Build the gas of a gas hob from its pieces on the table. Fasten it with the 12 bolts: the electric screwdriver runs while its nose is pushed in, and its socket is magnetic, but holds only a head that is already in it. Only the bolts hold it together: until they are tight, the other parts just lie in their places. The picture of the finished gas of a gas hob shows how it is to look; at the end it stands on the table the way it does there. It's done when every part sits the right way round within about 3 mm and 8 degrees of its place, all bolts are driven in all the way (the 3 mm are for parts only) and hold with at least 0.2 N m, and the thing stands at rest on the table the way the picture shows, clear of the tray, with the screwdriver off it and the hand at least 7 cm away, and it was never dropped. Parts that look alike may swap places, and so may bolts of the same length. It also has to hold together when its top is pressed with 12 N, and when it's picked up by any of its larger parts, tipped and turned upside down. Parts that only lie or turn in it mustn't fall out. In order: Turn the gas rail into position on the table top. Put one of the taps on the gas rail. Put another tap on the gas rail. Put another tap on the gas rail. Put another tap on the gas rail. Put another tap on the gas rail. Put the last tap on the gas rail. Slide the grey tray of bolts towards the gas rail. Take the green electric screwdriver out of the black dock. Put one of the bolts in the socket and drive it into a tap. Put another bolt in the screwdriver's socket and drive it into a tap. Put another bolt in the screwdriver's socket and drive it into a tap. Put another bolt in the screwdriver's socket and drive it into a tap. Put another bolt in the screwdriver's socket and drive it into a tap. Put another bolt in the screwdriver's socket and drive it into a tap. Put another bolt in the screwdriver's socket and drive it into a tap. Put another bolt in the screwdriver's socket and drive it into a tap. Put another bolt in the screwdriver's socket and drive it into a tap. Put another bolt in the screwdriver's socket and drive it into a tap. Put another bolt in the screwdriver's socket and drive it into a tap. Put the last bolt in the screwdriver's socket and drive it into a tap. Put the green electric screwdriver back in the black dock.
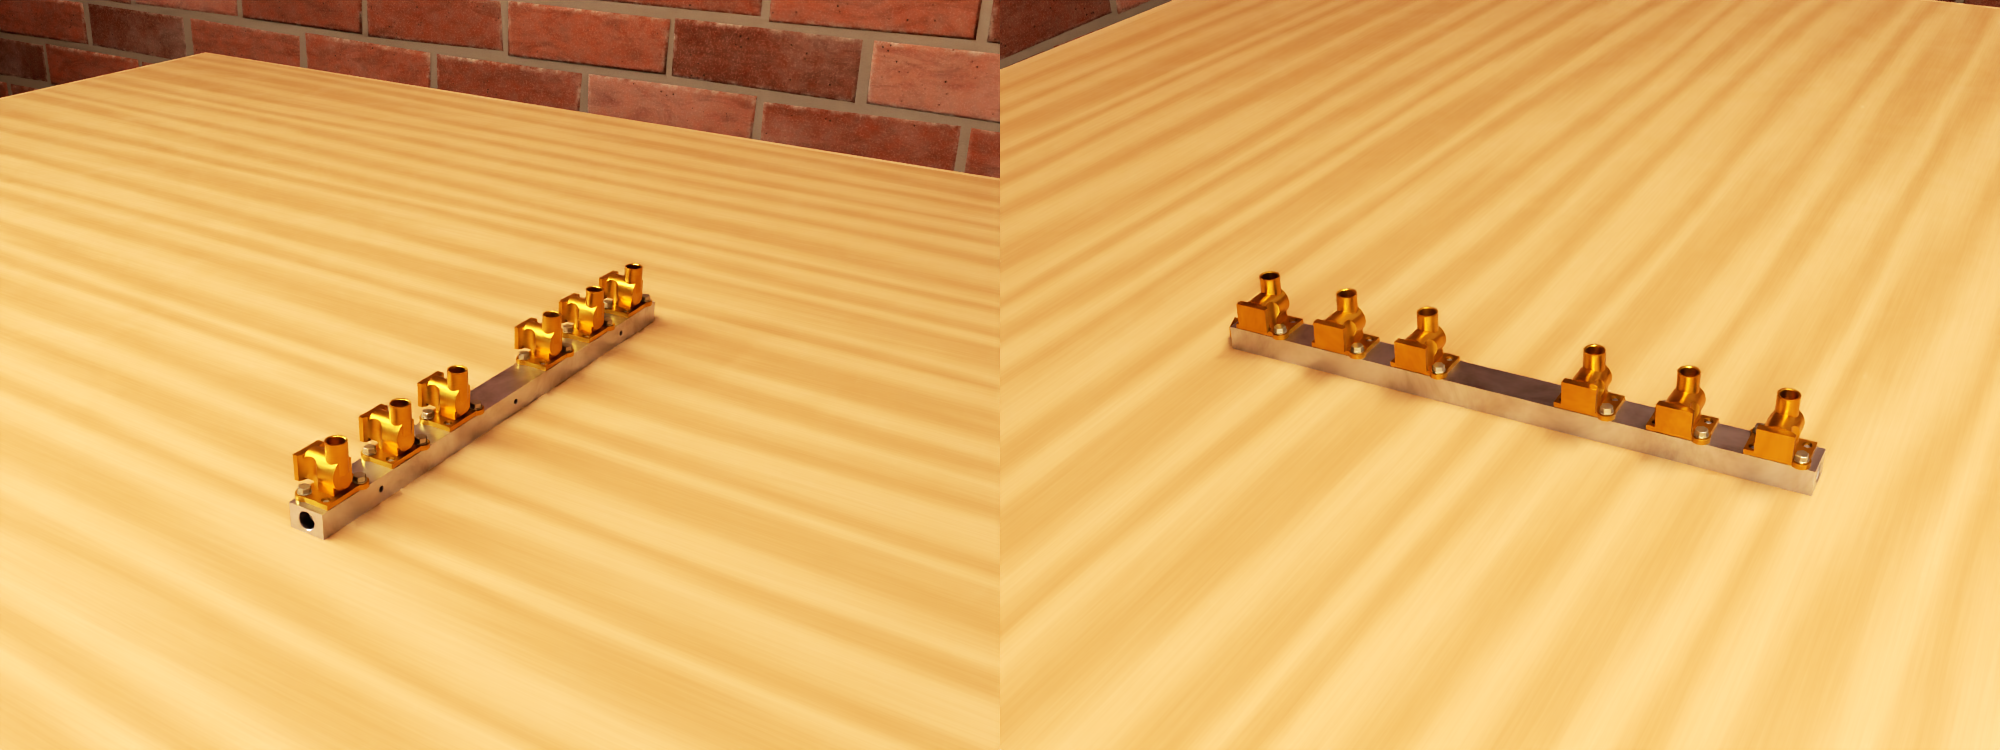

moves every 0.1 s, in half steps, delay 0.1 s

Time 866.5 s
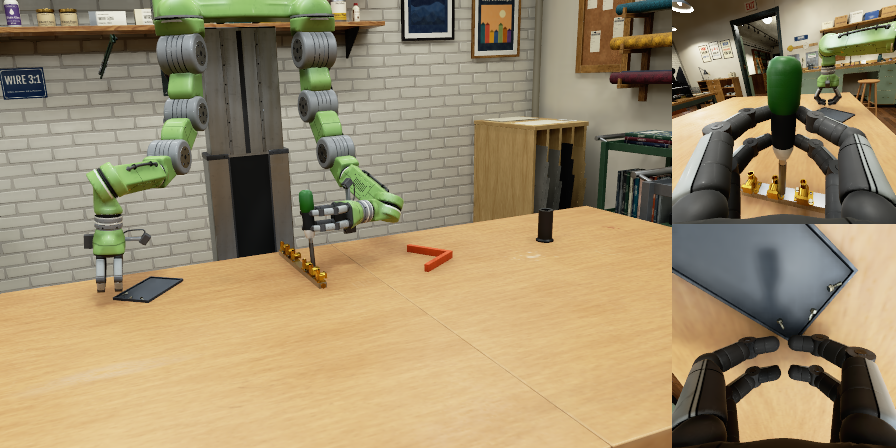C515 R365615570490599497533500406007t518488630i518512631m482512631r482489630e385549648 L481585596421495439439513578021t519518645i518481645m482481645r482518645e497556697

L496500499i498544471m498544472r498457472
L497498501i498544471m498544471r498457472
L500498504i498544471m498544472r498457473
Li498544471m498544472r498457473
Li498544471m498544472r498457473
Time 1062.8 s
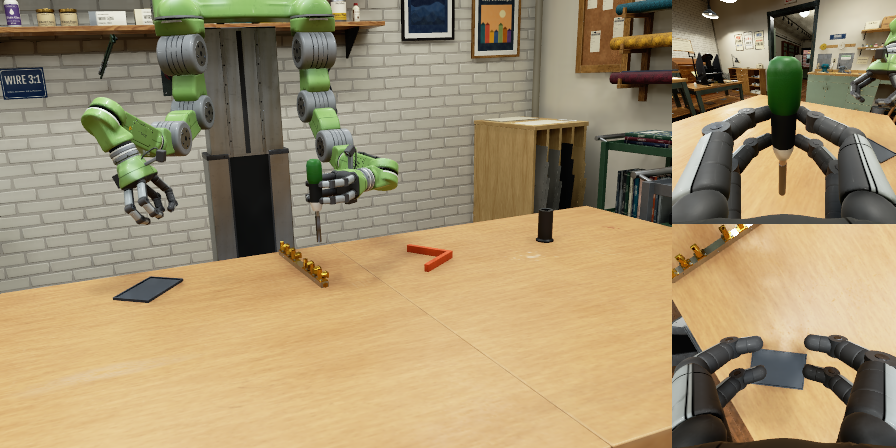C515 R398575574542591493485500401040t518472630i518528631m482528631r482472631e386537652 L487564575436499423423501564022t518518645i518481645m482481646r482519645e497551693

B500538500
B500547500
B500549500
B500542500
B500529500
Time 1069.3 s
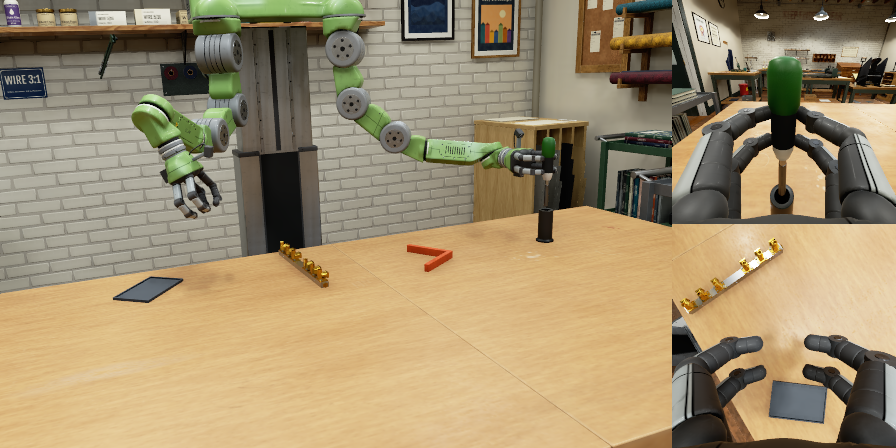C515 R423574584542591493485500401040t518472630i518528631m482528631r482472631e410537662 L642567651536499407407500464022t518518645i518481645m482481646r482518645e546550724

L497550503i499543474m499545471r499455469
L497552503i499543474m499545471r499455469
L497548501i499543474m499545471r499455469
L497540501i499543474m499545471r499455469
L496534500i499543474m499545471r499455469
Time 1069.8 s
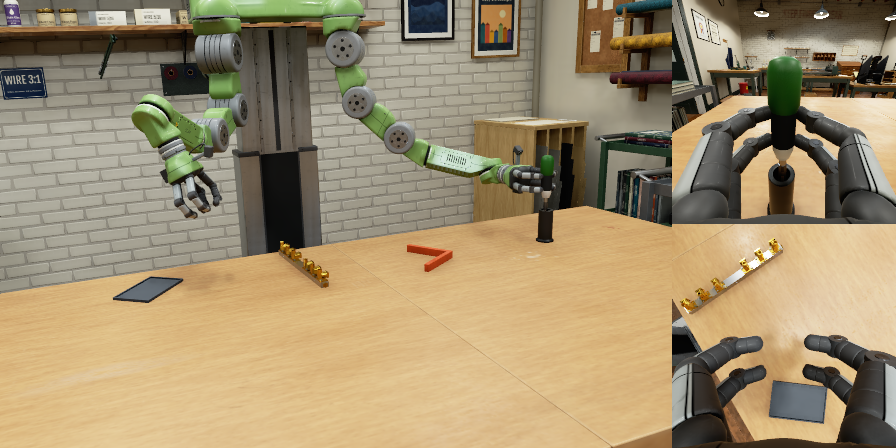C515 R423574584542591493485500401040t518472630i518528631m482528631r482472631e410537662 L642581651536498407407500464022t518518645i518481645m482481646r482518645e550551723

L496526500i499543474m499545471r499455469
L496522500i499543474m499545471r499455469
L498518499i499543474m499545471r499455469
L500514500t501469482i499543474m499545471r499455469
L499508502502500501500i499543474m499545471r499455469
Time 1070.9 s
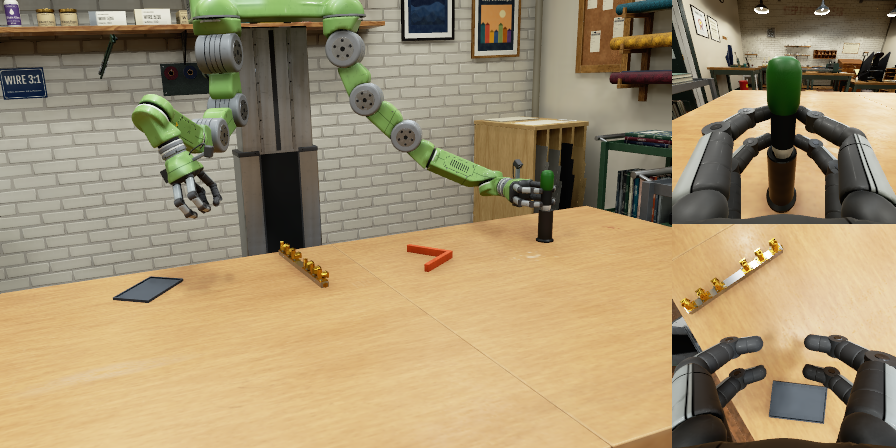C515 R423574584542591493485500401040t518472630i518528631m482528631r482472631e410537662 L642589651536499407407501464021t519518645i518480645m482481646r482518645e554549722

L497498501i499543473m499545471r499455469
L497502501t500471484i499542475m499544473r499457471
L497504501t500485494i499522491m499523491r499476490
Lt500501500i500501500m500501500r500499500
Li500499500m500499500r500501500
Lt500502500r500502500
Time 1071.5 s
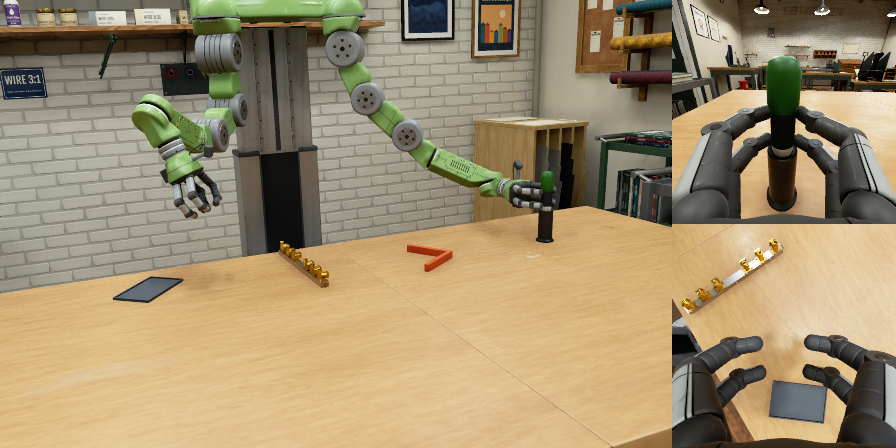C515 R423574584542591493485500401040t518472630i518528631m482528631r482472631e410537662 L642590651536499407407500464023t519518645i518479646m482479647r482518646e555549722

Lt500501500i500499500m500500499
Lt500503500i500498500m500499500r500503500
Lt500511500i500491500m500491499r500511500
Lt500512501i500487500m500487500r500512501
Li500491501r500510501
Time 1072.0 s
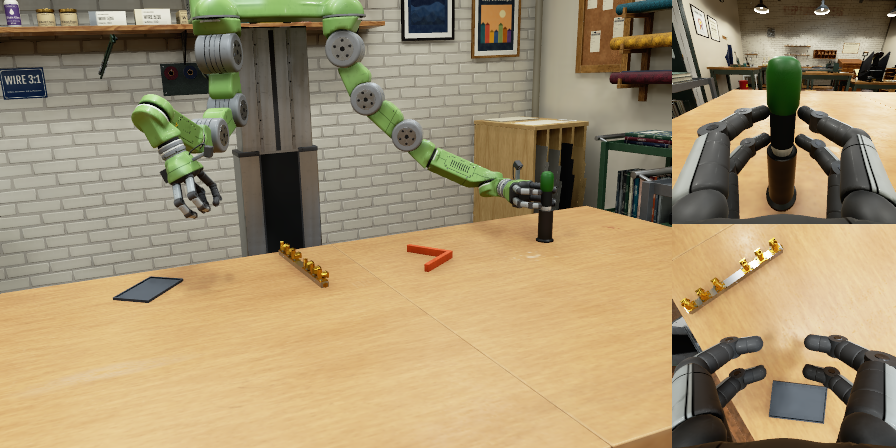C515 R423574584542591493485500401040t518472630i518528631m482528631r482472631e410537662 L642590650536499407407500464033t519524646i518475646m482475646r482523646e555549722

Lt499504501m500495501
hold
Lm500501500
L496496511t500501500r500501500
L491496524
L484498541
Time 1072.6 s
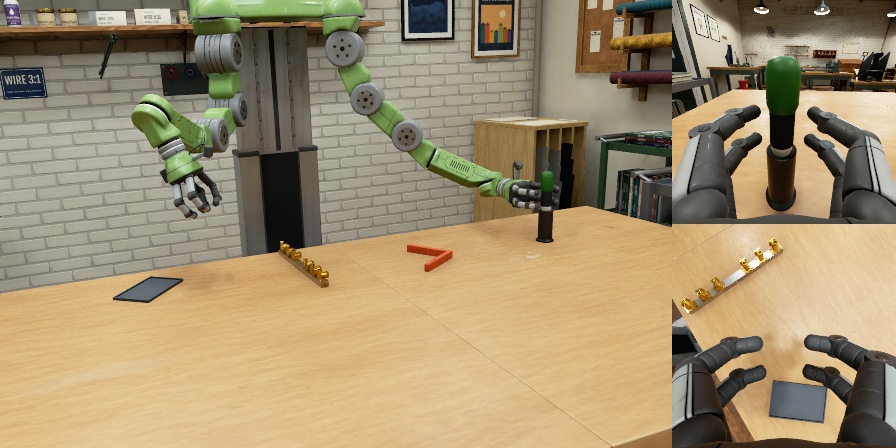C515 R423574584542591493485500401040t518472630i518528631m482528631r482472631e410537662 L642590651536499407407500464052t518533647i518466647m482466647r482533647e554549722

L478502556
L474502561
L476500557
L483498545
L488498530
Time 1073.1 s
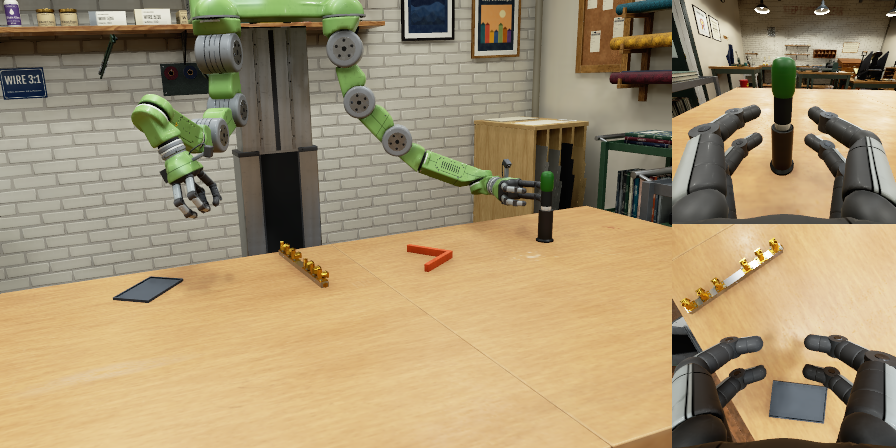C515 R422574584542591493485500401040t518472630i518528631m482528631r482472631e410537662 L637591664536500407407500464052t518534647i518466647m482466647r482534647e546554728

L492498516
hold
Le504492500
hold
hold
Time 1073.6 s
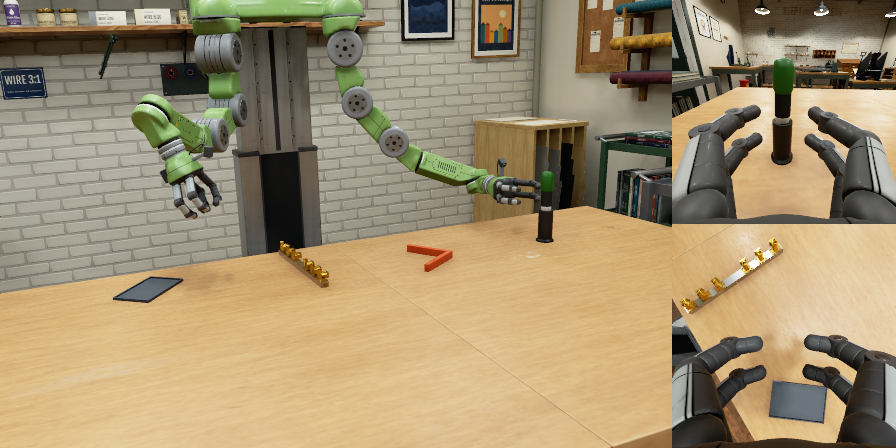C515 R423574584542591493485500401040t518472630i518528631m482528631r482472631e410536662 L635591668536499407407500464052t518534647i518466647m482466647r482534647e544554730

hold
hold
hold
hold
hold
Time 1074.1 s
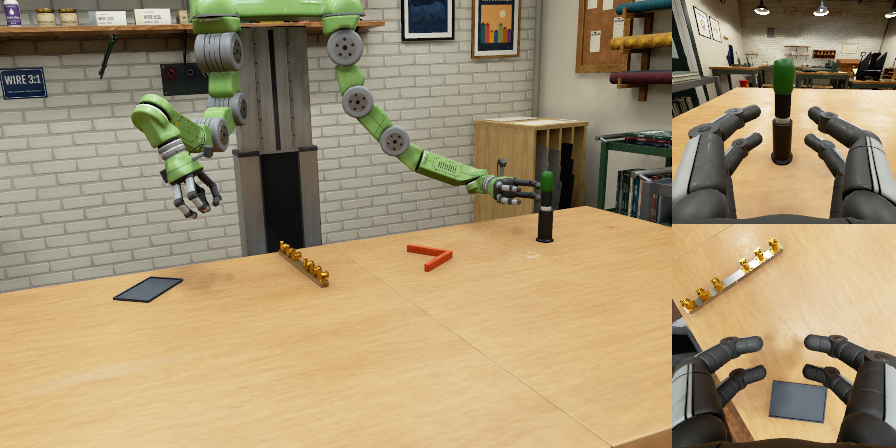C515 R422574584542591493485500401040t518472630i518528631m482528631r482472631e410536662 L635590668536499407407500464052t518534647i518466647m482466647r482534647e545553729

hold
hold
hold
hold
hold
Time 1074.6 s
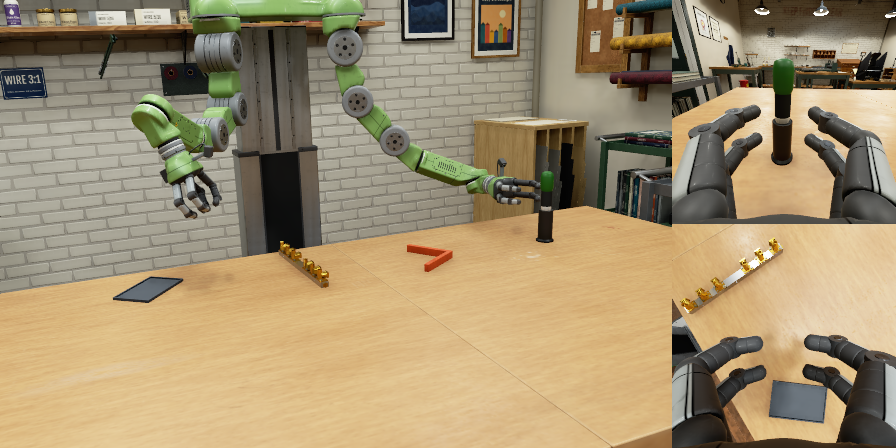C515 R422574584542591493485500401040t518472630i518528631m482528631r482472631e410536662 L635590668536499407407500464052t518534647i518466647m482466647r482534647e545553729

done
